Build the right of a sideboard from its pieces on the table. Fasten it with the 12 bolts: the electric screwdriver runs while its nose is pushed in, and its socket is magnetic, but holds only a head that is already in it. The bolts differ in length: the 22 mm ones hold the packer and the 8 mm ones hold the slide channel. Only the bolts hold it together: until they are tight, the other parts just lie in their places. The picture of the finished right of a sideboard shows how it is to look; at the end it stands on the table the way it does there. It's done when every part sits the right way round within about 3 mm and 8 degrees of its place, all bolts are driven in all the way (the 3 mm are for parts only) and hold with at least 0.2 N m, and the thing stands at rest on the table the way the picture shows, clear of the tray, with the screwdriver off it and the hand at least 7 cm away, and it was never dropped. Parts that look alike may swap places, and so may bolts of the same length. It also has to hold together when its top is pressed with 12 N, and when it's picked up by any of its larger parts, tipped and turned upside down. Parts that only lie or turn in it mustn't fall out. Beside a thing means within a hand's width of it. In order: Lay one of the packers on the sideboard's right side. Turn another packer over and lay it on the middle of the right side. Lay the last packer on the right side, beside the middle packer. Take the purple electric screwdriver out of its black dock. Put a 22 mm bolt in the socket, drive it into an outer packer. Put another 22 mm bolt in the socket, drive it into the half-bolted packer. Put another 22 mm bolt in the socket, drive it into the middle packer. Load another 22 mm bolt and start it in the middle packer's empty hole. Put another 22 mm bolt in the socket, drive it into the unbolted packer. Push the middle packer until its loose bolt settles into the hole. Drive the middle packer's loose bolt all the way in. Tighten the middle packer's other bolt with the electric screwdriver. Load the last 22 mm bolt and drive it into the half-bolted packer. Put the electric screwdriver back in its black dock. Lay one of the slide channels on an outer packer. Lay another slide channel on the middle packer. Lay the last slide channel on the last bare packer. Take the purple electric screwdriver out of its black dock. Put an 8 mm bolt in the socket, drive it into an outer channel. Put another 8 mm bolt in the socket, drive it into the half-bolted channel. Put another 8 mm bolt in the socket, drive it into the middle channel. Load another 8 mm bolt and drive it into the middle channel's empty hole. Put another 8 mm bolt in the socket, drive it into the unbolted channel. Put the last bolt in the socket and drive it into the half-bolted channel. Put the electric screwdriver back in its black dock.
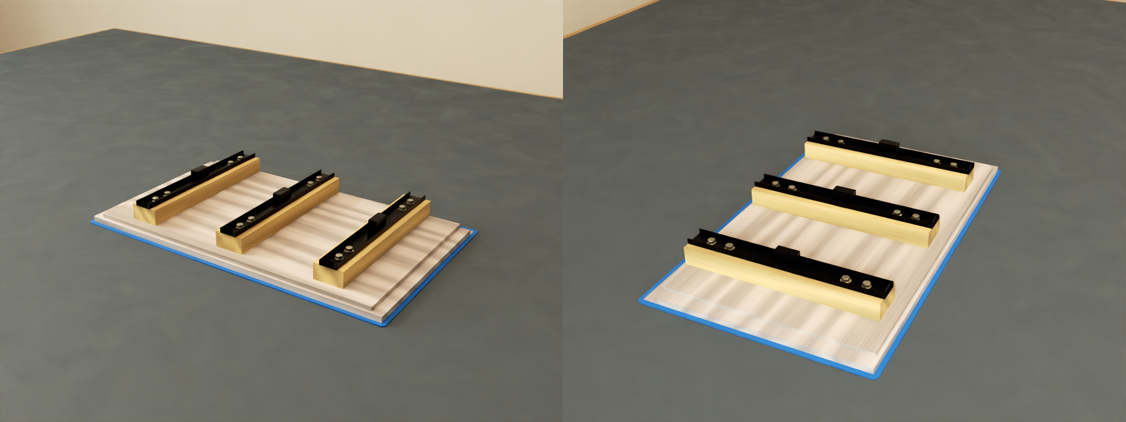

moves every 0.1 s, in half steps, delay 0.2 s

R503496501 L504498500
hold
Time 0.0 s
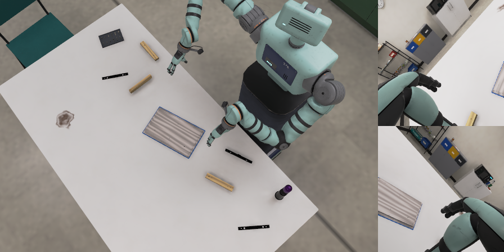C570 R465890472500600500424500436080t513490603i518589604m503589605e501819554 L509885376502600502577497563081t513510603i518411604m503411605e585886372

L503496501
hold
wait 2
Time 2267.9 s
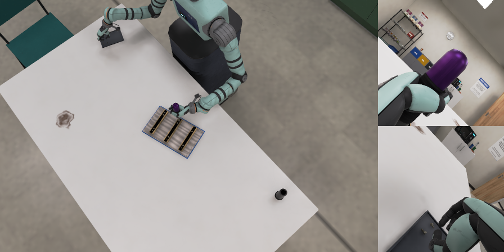C570 R339969571500600500411500455002t515529591i515551592m505536562e419954613 L448932434409489539538508592000t530448587i516471566m505474563e548951491

hold
hold
hold
hold
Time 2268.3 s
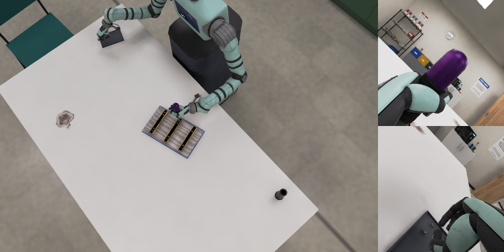C570 R339969571500600500411500455002t515529591i515551592m505536562e419954613 L448932434409489539538508592000t530448587i516471566m505474563e548951491

hold
hold
hold
hold
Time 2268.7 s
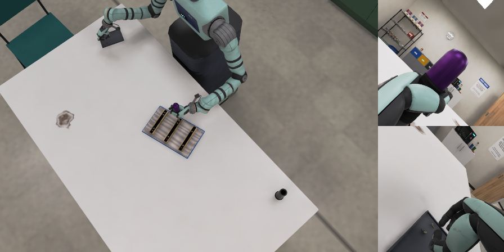C570 R339969571500600500411500455002t515529591i515551592m505536562e419954613 L448932434409489539538508592000t530448587i516471566m505474563e548951491

hold
hold
hold
hold
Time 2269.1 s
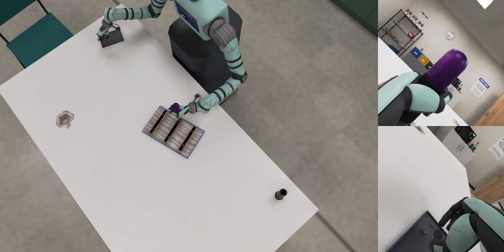C570 R339969571500600500411500455002t515529591i515551592m505536562e419954613 L448932434409489539538508592000t530448587i516471566m505474563e548951491

hold
hold
hold
hold
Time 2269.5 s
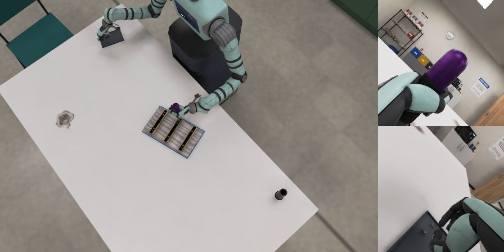C570 R339969571500600500411500455002t515529591i515551592m505536562e419954613 L448932434409489539538508592000t530448587i516471566m505474563e548951491

hold
hold
hold
hold
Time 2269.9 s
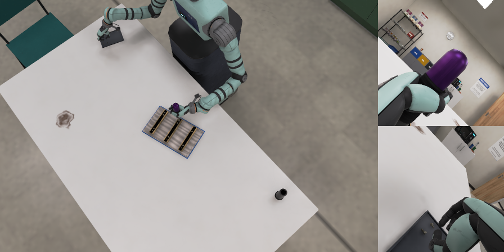C570 R339969571500600500411500455002t515529591i515551592m505536562e419954613 L448932434409489539538508592000t530448587i516471566m505474563e548951491

hold
Li500492476
hold
hold
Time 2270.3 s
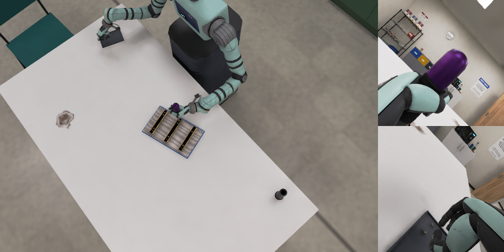C570 R339969571500600500411500455002t515529591i515551592m505536562e419954613 L448932434409489539538508592000t530448587i516471566m505474563e548951491

hold
hold
hold
hold
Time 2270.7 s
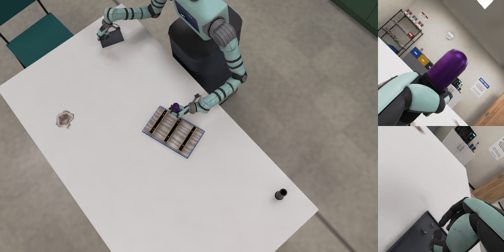C570 R339969571500600500411500455002t515529591i515551592m505536562e419954613 L448932434409489539538508592000t530448587i516471566m505474563e548951491

Li501492476
hold
hold
hold
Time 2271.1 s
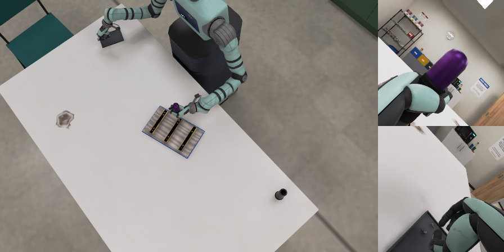C570 R339969571500600500411500455002t515529591i515551592m505536562e419954613 L448932434409489539538508592000t530448587i516471566m505474563e548951491

hold
hold
hold
hold
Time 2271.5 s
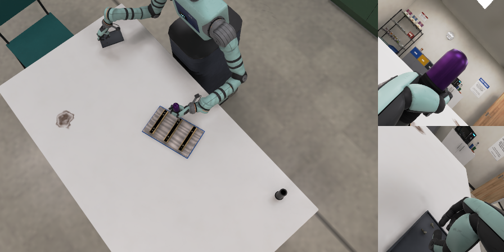C570 R339969571500600500411500455002t515529591i515551592m505536562e419954613 L448932434409489539538508592000t530448587i516471566m505474563e548951491

hold
hold
hold
hold
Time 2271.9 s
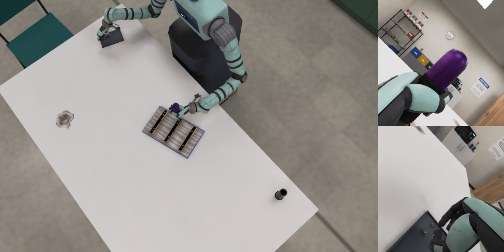C570 R339969571500600500411500455002t515529591i515551592m505536562e419954613 L448932434409489539538508592000t530448587i516471566m505474563e548951491

R503502498
R505516493
R506528490500498500500
R507528492
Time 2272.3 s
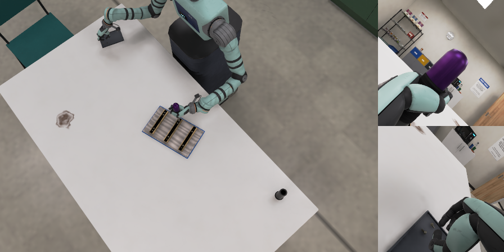C570 R340969571500600500411500455002t515529591i515551592m505536562e419954613 L448932434409489539538508592000t530448587i516471566m505474563e548951491

R504524495
R503518498
R502510499
R500504500
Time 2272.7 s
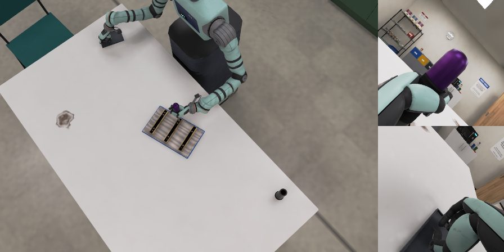C570 R341976569500600500411500454002t515529591i515551592m505536562e422955614 L448932434409489539538508592000t530448587i516471566m505474563e548951491

hold
hold
Rt500504500i501496501
hold
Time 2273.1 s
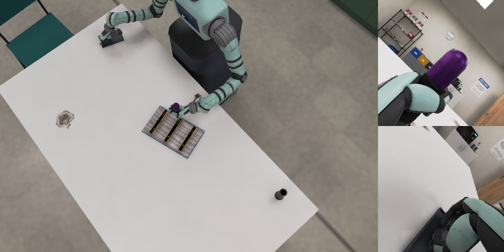C570 R341977569500600500411500454002t515529590i515550591m505536562e422955614 L448932434409489539538508592000t530448587i516471566m505474563e548951492

Rt500504500i501496500
Rt500503500i500496500
Rt500503500i500496500
Rt500503500
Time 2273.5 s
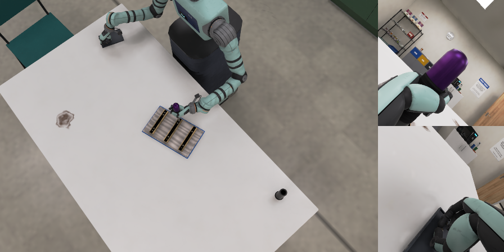C570 R340977569500600500411500454000t515533590i516546591m505536562e422955614 L448932434409489539538508592000t530448587i516471566m505474563e548951492

Rt500500499i500499499
Rt500501498m500500497
hold
Rt500503499i500497500
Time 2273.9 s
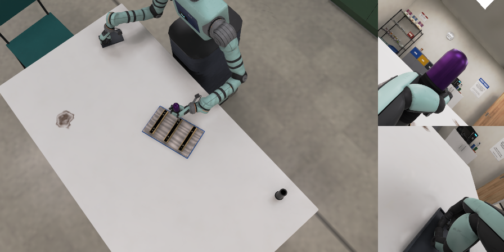C570 R341977569500600500411500454000t515533591i516545591m505536562e422955614 L448932434409489539538508592000t530448587i516471566m505474563e548951492

Rm500500497
hold
Rm500500497
hold
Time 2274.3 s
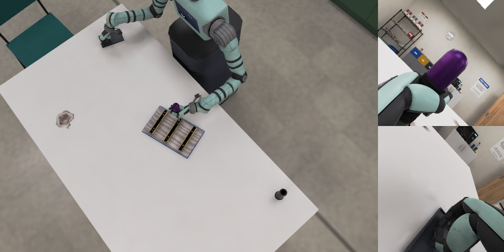C570 R340977569500600500411500454000t514533590i516544591m506537558e422955614 L448932434409489539538508592000t530448587i516471566m505474563e548951491

hold
hold
Lm501487483
R503498501502498499500t500502499i500498499
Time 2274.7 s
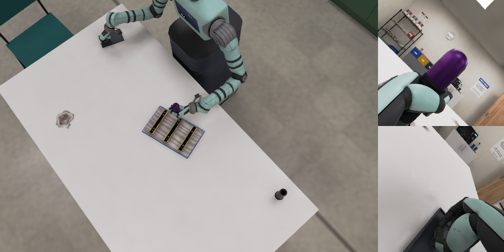C570 R340977569500600500411500454000t514533590i516544591m506537556e422955614 L448932434409489539538508592000t530448587i516471566m505474563e548951491

R504494500504498500500 L500502500
R511482491512494505500m500500501 L501500502502502503500
R519468478519488512500t500501500i500499499 L501498502501500502500
R530466467522480518500 L503494501e492506509
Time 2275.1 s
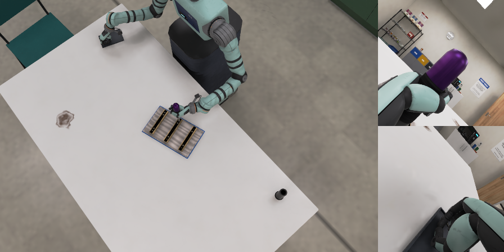C570 R341977569500600502411501453000t514533590i516544592m506537556e421955614 L448932434409489539538508592000t530448587i516471566m505474563e548951491

R540472461521476516500m500500501 L501490502
R544476459520474514500 L501478502m500487483
R544476457518472515500m500500501 L502464503
R544478459517472518500 L491452512501504502500
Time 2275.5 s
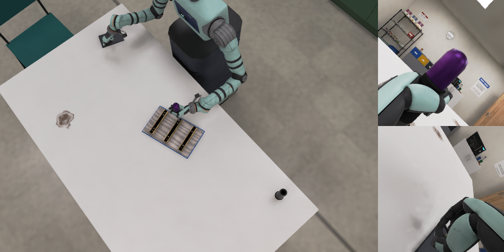C570 R348970562486597517420499440000t514533590i516544591m506536557e423956612 L448930434409489539538508592000t530448587i516471566m505474563e549951491

R545480461515472519500 L475448521502508499500
R542482460513474518500m500500501 L452452534501512497500m500487483
R542482460511474519500 L432460546501516497500
R544484459509472520500 L419462553501518497500
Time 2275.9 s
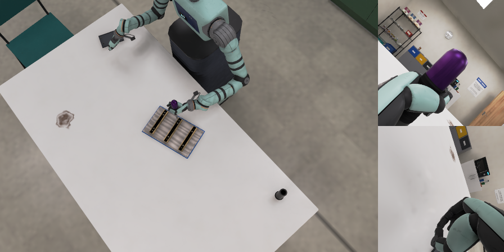C570 R357965552467591525435498424000t514533590i516544591m506536558e425956613 L444921437410488543542507590000t530448587i516471566m505474563e551945480

R545486458508472523500 L415458557501518497500
R544488459507474524500 L418460558501518497500
R542488460506474522500 L422462560501518497500m499487483
R542488460506472522500 L426464565500520496500
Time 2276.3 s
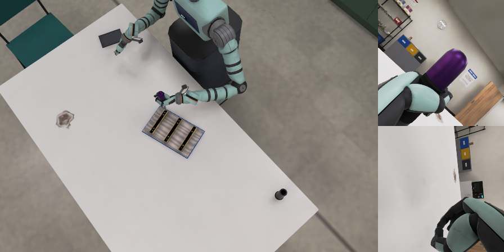C570 R365962543450583524451495413000t514533590i516544591m506536559e425956614 L428914447416488553553505585000t530448587i516471566m505474563e544941470

R542488460504472523500 L430464567500520496500
R542486460505472525500 L436466570500518496500e419508502
R542486460505472525500 L441470575502518495500
R544486459504472523500e472492500 L444472580501520497500
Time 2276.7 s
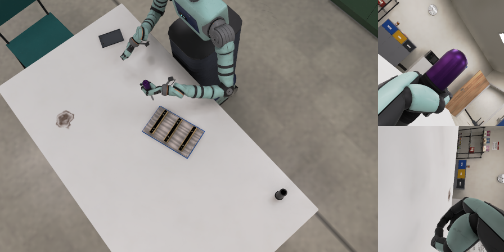C570 R375959532429569513474492404000t514534590i516544591m506536559e423955616 L410906463426489566566503575000t530448587i516471566m504474563e521944469

R541484458504472523500 L447474585501520497500m501487483
R542486460505472525500 L453476588500518496500
R543486462505472525500 L457476591500518496500
R543484462504472523500 L461478593501520497500
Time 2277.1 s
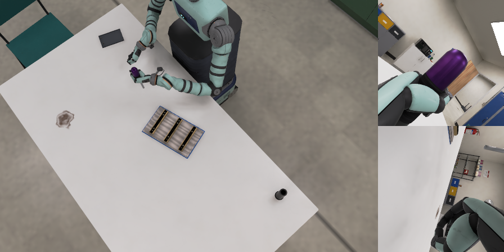C570 R383956522416554499496493400000t514534590i516544591m506536559e418954615 L398900481436489576577500564000t530448587i516471566m504474563e506944471

R541486463506474522500 L465480596501520497500
R534488467505478520500 L468480598501520497500
R526490476503482514500 L470480597501520497500
R514492488502490508500 L476484583500516496500
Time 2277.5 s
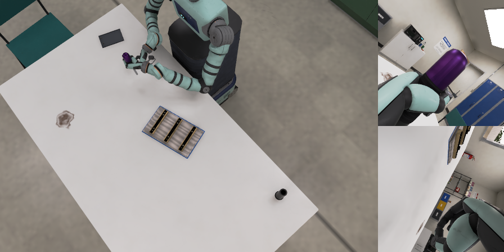C570 R392953513409538484517499401000t514534590i516544591m506536559e413952612 L389896502448489585585498552000t530448587i516471566m505474563e493942476

L481488564498512497500e465482504
L491490537
L500494512
hold
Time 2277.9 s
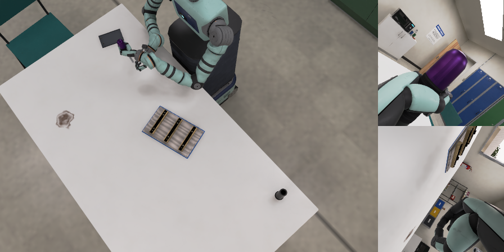C570 R394952511408534479523501403000t514534590i516544591m506536559e412952611 L384894519458489590591496542000t530448587i516471566m505474563e485940478

L503496501
hold
hold
hold
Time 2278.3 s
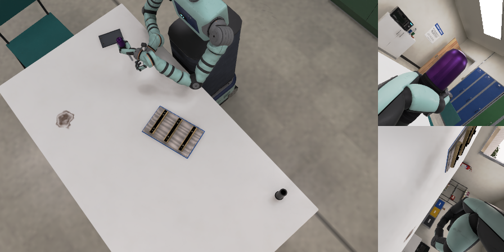C570 R394952511408534479523501403000t514534590i516544591m506536559e412952611 L384894519457489590590496542000t530448587i516471566m504474563e485940479

hold
hold
Lm500487483
hold
hold
hold
hold
hold
hold
hold
hold
hold
hold
hold
hold
hold
hold
hold
hold
hold
hold
hold
hold
hold
hold
hold
hold
hold
Lm499487483
hold
hold
hold
hold
Lm500487483
hold
Lm501487483
hold
hold
hold
hold
hold
hold
hold
hold
hold
hold
hold
hold
hold
hold
hold
hold
hold
hold
hold
hold
hold
hold
hold
hold
hold
hold
hold
hold
hold
hold
hold
hold
hold
hold
hold
hold
hold
hold
hold
hold
hold
hold
hold
hold
hold
hold
hold
Lm500486483
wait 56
L504500502498506501500
L507508501501514502500e509476458
L511514499504522502500
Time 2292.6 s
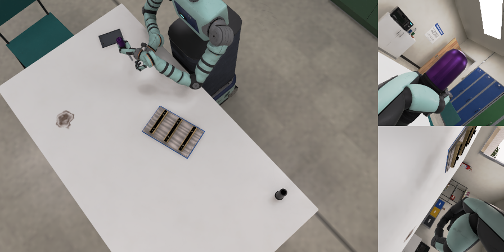C570 R394952511408534479523501403000t514534590i516544591m506536559e412952611 L384894519459489591591497541000t530448587i516471566m505474563e485939477

L513520495505528502500
L512522493505530502500
L513520495505530504500
L515518498505532504500
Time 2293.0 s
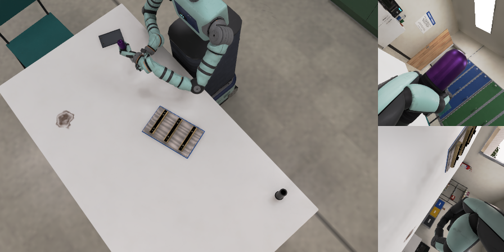C570 R394952510408534479523501403000t514534590i516544591m506536559e412952611 L386899519477484596597497522000t530448587i516472566m505474563e487933468

L518518499505532504500
L515520498505524504500
L512520500504514502500
L508514502
